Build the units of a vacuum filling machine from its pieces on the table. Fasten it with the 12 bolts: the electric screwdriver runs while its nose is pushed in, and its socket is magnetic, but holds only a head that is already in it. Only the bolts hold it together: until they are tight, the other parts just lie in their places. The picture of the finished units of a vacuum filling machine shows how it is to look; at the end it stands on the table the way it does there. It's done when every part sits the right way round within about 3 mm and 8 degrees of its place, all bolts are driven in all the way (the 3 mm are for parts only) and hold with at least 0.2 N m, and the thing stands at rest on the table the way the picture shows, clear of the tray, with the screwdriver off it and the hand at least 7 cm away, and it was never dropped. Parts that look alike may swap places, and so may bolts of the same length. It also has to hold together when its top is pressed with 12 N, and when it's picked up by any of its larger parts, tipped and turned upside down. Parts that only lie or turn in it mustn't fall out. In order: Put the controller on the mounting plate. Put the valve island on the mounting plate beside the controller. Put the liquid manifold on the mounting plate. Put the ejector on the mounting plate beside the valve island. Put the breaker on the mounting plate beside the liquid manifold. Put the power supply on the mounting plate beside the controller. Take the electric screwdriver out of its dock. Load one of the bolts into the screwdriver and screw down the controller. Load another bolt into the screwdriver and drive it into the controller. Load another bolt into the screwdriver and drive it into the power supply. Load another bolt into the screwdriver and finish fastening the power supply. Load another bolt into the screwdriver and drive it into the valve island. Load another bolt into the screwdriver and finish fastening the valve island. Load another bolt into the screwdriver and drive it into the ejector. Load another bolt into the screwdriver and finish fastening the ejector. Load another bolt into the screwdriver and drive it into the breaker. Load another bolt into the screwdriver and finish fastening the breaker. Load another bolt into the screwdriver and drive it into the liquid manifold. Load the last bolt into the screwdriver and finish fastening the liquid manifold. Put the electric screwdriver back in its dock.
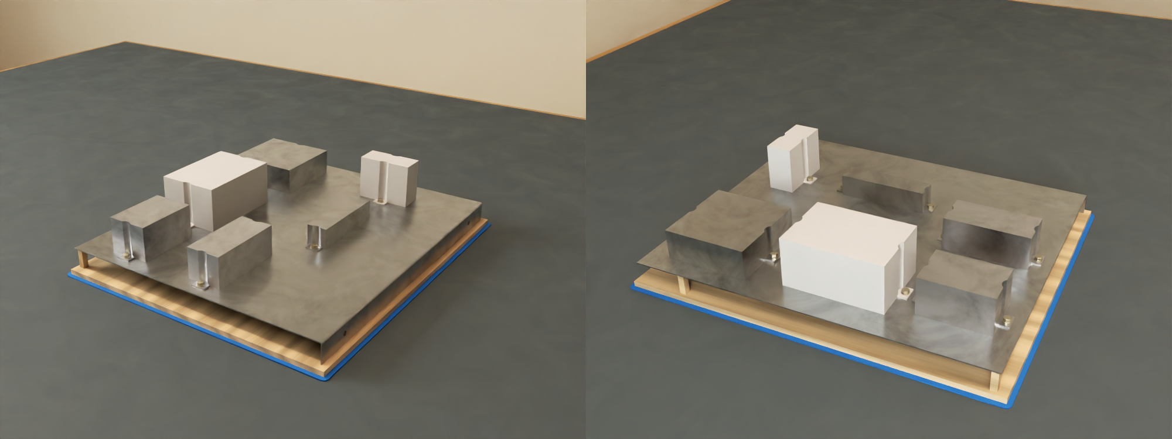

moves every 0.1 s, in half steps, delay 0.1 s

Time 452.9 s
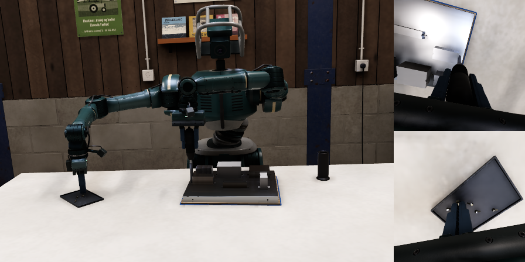C512 R391620592500600501525501403002e392555667 L490585593501600500401501512033e564529606

R500478500 L498464501
R500488500 L497462502
L495464503
L495472503
L498482501
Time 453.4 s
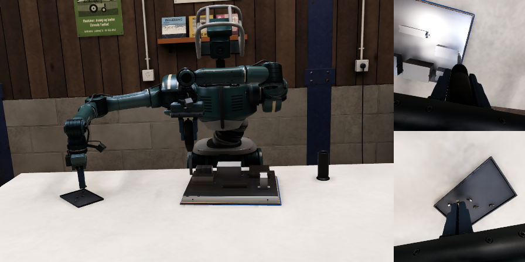C512 R391616592500600501524501403002e392554667 L490577593501600500401501513033e563526607

L500492500
hold
hold
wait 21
R504500500 L500496500
R518498503500500493500 L500488500
